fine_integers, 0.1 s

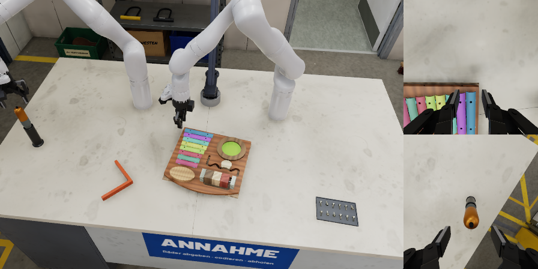R 360 -736 248, 0 0 -100, 45 -90 0, 70. L 231 -107 79, 2 -2 -100, -98 18 -2, 41. Camera 1191 87 1103, -65 -7 -75, -11 99 0
35950,-73614,24842,30538,7187,-37,7039,23053,-10703,7921,20167,-24079,452,4056

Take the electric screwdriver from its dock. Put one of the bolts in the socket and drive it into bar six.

35949,-73615,24844,30539,7184,-36,7040,23097,-10645,8520,20163,-24072,475,855
